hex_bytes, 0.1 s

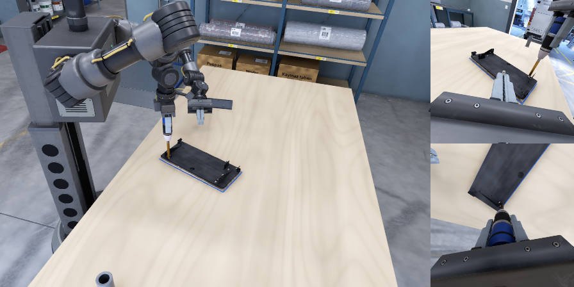R -143 643 978, 0 100 0, 25 0 -97, 35. L -21 712 1136, 8 22 -97, -100 1 -8, 2. Base. Camera 1575, 3 59 81, 100 -6 0

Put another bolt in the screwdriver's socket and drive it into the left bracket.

8018017C3800800800C4A800800800800800800FFA800800800
